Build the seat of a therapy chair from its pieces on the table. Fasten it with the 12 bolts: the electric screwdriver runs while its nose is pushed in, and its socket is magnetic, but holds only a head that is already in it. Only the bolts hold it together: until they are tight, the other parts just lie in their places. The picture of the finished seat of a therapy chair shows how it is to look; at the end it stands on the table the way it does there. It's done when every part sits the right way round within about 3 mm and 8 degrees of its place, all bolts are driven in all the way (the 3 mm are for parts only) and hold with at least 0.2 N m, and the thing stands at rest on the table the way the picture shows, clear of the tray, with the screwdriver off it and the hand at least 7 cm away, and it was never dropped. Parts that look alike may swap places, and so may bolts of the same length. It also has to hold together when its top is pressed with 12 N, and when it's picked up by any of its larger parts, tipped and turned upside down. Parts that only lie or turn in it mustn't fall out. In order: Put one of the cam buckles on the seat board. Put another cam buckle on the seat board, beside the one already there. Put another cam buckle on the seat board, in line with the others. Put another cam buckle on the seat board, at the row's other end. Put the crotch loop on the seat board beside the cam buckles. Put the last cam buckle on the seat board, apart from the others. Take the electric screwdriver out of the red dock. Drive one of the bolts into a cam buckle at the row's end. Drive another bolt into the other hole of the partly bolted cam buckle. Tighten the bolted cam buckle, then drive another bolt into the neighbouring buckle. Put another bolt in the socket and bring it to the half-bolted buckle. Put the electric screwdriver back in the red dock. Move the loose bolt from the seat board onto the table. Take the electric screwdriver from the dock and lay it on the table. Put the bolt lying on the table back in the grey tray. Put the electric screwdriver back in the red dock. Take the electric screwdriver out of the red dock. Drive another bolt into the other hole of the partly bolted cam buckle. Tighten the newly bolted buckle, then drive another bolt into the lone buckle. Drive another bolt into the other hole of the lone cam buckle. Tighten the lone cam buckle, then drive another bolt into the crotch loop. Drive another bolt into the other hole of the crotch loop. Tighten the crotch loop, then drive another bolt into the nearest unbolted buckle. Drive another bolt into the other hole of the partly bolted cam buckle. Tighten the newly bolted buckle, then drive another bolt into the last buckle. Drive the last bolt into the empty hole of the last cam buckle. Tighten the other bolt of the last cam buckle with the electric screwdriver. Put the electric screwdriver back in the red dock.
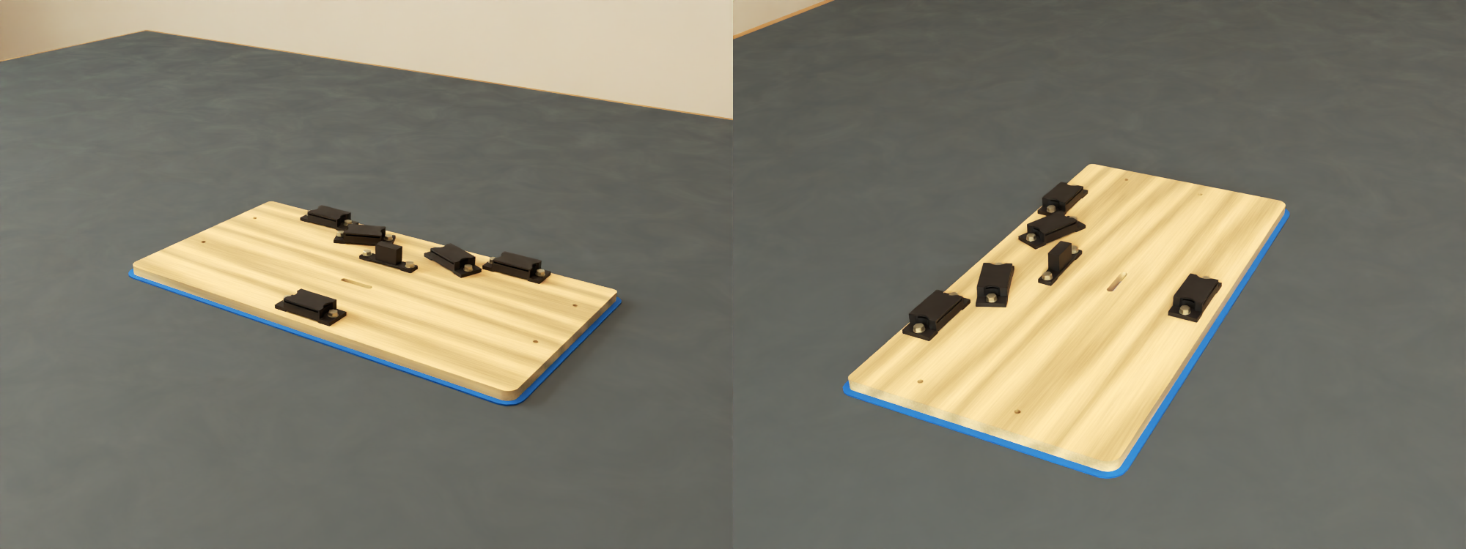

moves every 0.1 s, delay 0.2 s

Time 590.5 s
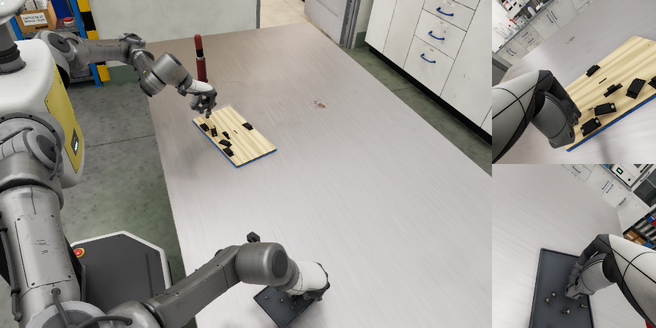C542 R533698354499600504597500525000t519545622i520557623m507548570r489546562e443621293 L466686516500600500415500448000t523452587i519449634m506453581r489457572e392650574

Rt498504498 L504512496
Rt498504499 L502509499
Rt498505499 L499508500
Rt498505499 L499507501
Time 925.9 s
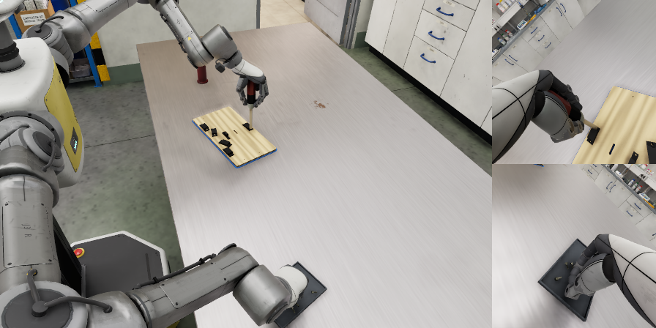C542 R520698350496600502564501577000t519544622i520556622m507548570r489546561e440606291 L505667511497600500400497495019t515470633i526436635m507433634r489454560e417588566

Rt500503499 Lt490473490
Rt500503499 Lt490472490
Rt500503499 Lt490472490
Rt500503499 Lt490473490
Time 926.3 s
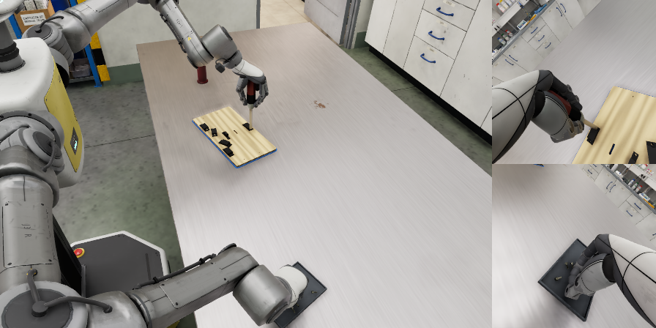C542 R520698350496600502564501577000t519544622i520556622m507548570r489546561e440606291 L505667511497600500400497495019t515470633i526436635m507433634r489454560e417588566

Rt500503499 Lt490473490
Rt500503499 Lt490473490
Rt500503499 L499500501t490472490
Rt500503499 L499496500t490472490
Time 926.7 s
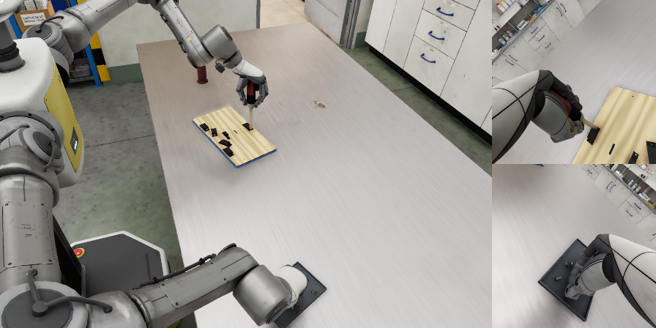C542 R520698350496600502564501577000t519544622i520556622m507548570r489546561e440606291 L505667511497600500400497495019t515470633i526436635m507433634r489454560e417588566

Rt500503499 L498487500t490472490e499490498
Rt500503499 L499478500t490473490
L501480500t490473490
Rt500503499 L503491501t490473490
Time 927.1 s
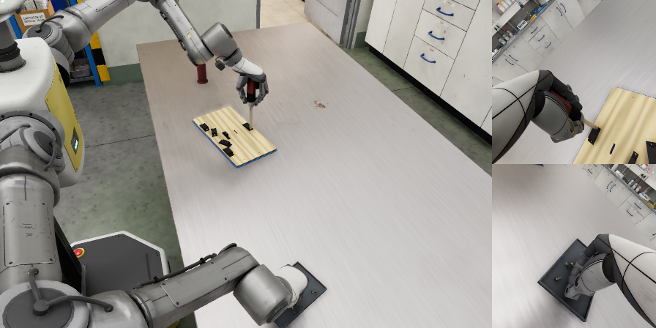C542 R520698350496600502564501577000t519544622i520556622m507548570r489546561e440605291 L505663511497600500400496495019t515470633i526436635m507433634r489454560e416585566

Rt500503499i501497499 L503497501t490473490
Rt500503499 L501499501t490473490
Lt490473490
Lt490473490
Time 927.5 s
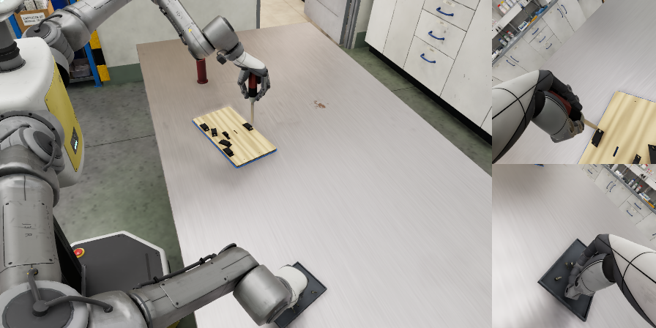C542 R520698350496600502564501577000t519544622i520556622m507548570r489546561e440605291 L506661511496600500400496495019t515470633i526436635m507433634r489454560e416584565

Lt490473490
Lt490473490
Lt490473490
Lt490473490
Lt490473490
Lt490473490
Lt490473490
Lt490473490
L499498500t490473490
Lt490473490
Lt490473490
Lt490473490
Lt490473490
Lt490473490
Lt490473490
Lt490473490
Lt490473490
Lt490473490
Lt490473490
Lt490473490
Lt490473490
Lt490473490
Lt490473490
Rt501504499 Lt490473490
Lt490473490
Lt490473490
Lt490473490
Lt490473490
Lt490473490
Lt490473490
Lt490473490
Lt490473490
Lt490473490
Lt490473490
Lt490473490
Lt490473490
Lt490473490
Lt490473490
Lt490473490
Lt490473490
Lt490473490
Lt490473490
Lt490473490
Lt490473490
Lt490473490
Lt490473490m500513494
Rt502503499 Lt490473490
Rt502503499 Lt490473490
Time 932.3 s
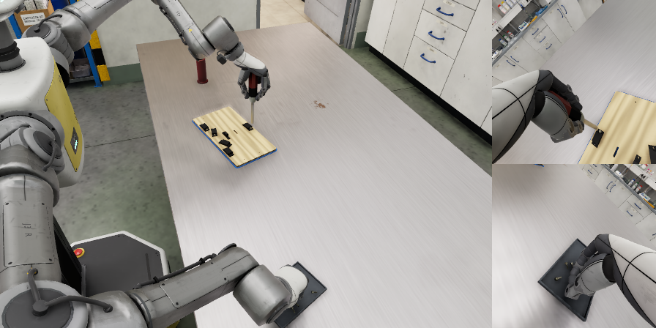C542 R520698350496600502564501577000t519544622i520556622m507548570r489546561e440605291 L506661511496600500400496495019t515470633i526436635m507433634r489454560e416584565

Rt502503499 Lt490473490m499512494
Rt502504499 Lt490473490i498510496
Rt502504499i500497500 Lt490473490
R499496500t502504499 Lt490473490
R499491502500499499500t502504499 Lt490473490
R501484508499495497500t502504498 Lt490473490
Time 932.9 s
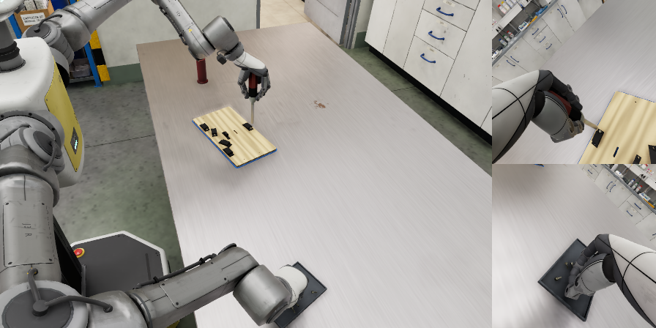C542 R520698350496600502564501577000t519544622i520556623m507548570r489546561e440605291 L506661511496600500400496495019t515470633i527436635m507433634r489454560e416584565

R502478516497489496500t502504498i500497498 Lt490473490
R504476526496483493500t502504498 Lt490473490
R505478534495478490500t502504498 Lt490473490
R506481538495475489500t502504498 Lt490473490
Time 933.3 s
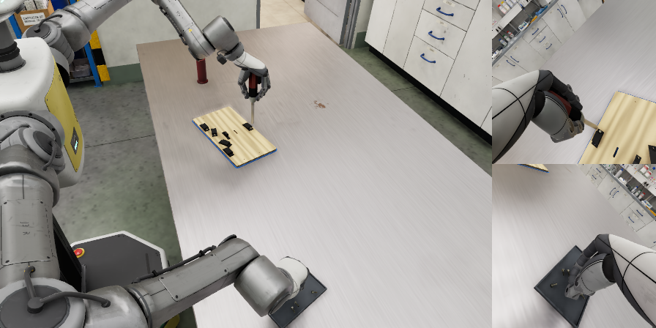C542 R522691354501600499555500584000t519544622i520556623m507548569r489546561e441604292 L506661511496600500400496495019t515470633i527436635m507433634r489454560e416584565

R505483539496474488500t502504498 Lt490473490
R503486539498474488500t502504499 Lt490473490
R501488539499475487500t502504499 L499498500t490473490
R500491539500475487500t502504499 L500495497499500500500t490473490
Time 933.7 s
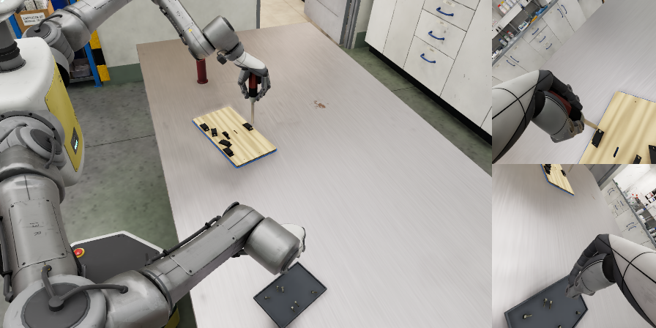C542 R525683371520598496520500598000t519544622i520556623m507548569r489546561e448609295 L506661511496600500400496495019t515470633i527436635m507433634r489454560e416584565

R499494538501475488500t502503498 L502492492497500500500t490473490
R498497537502475488500t502503498 L507488484494500502500t490473490
R497501536503474488500t502503498 L512485475492500504500t490473490e515492485
R495504535505474488500t502504499e516522515 L515483468490501504500t490473490
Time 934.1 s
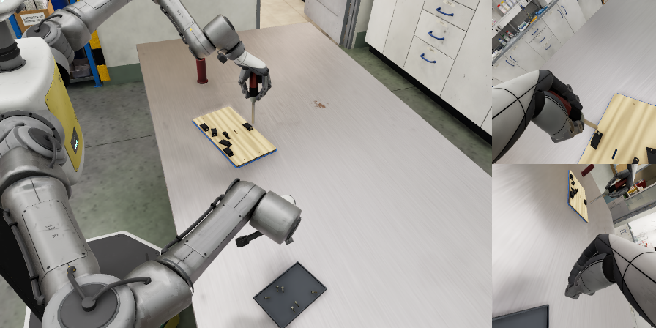C542 R526680388537592507482500598000t519544622i520556623m507548569r489546561e455617300 L507659508496600496400496495019t515470633i527436635m507433634r489454560e418583563

R494507535506474489500t502504499 L517483462488501504500t490473490
R494510535507475489500t502504499 L519486461487500505500t490473490
R494513534508475490500t502503498 L520490460486500505500t490473490
R494516533509474491500t502503498 L520492458486500505500t490473490
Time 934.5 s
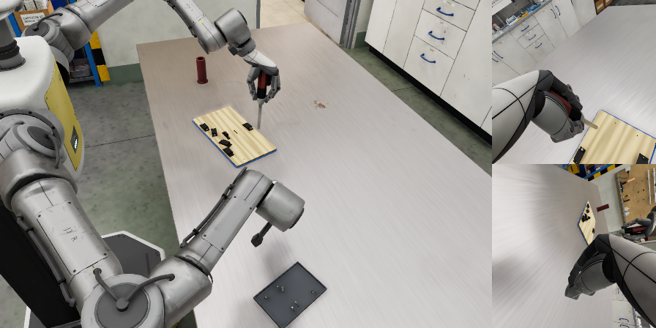C542 R525682405546583531445499584000t519544622i520556623m507548569r489546561e461627307 L514652492489597480401488498019t515470633i527436635m507433634r489454560e427580555

R493517532509475492500t502503498 L519495458486500505500t490473490e525513474
R493517527508479494500t502504499e513530525 L519498458486500505500t490473490
R494516521506484495500t502504499 L519501458486500504500t490473490
R496513512504491497500t502504499 L516506460487499504500t490473490
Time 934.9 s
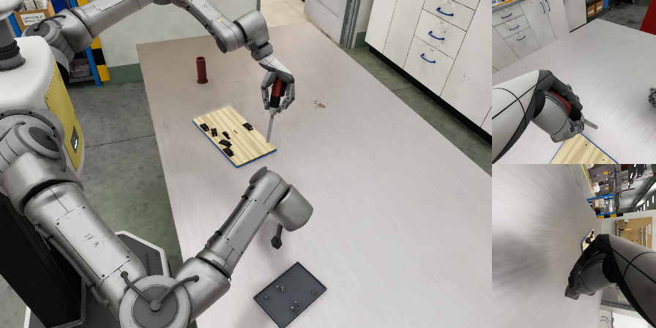C542 R523689420539572558418499557000t519544622i520556623m507548569r489546561e466642317 L524650473480590460402479502019t515470633i527436635m507433634r489454560e438586544

R497512505501496499500t502503498 L512511463489499503500t490473490
R498507502t502503498 L504516469493500502500t490473490
R498504501t502503498 L498521476496500501500t490473490e511515485
R498501500t502504499 L495521482t490473490
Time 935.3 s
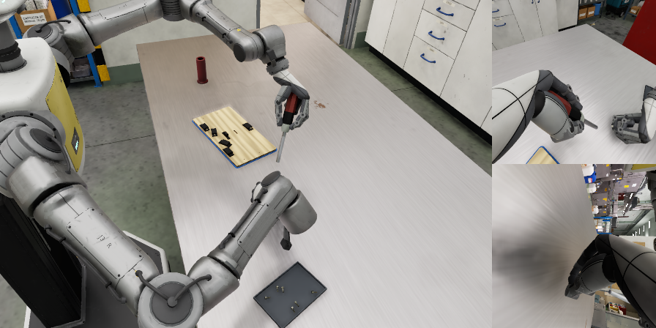C542 R521695425534567566412499547000t519544622i520556623m507548569r489546561e468647321 L530653455474580445404473506019t515470633i527436635m507433634r489454560e446595535

Rt502504499 L494518487t490473490
Rt502504499 L495512493t490473490
Rt502503498 L496506496t490473490
Rt502503498 L497501498t490473490
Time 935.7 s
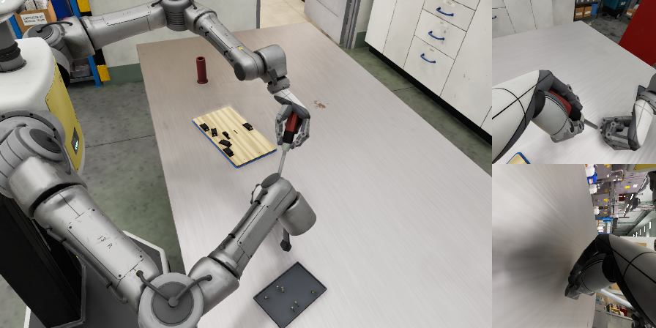C542 R521696425534568565412499547000t519544622i520556623m507548569r489546561e467647321 L529662447474578443404472507019t515470633i527436635m507433634r489454560e448598532

Rt502503498 Lt490473490
Rt502504499 Lt490473490
Rt502504499 Lt490473490
Rt502504499 Lt490473490
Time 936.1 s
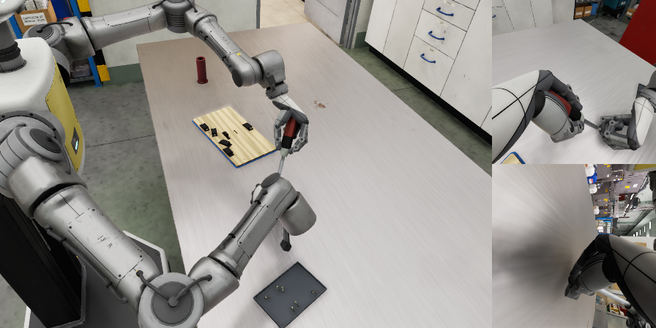C542 R521696425534568565412499547000t519544622i520556623m507548569r489546561e467647321 L528664446474578443404473506019t515470633i527436635m507433634r489454560e449599532

Rt502503499 Lt490473490
Rt502503498 Lt490473490
Rt502503498 Lt490473490
Rt502503498 Lt490473490
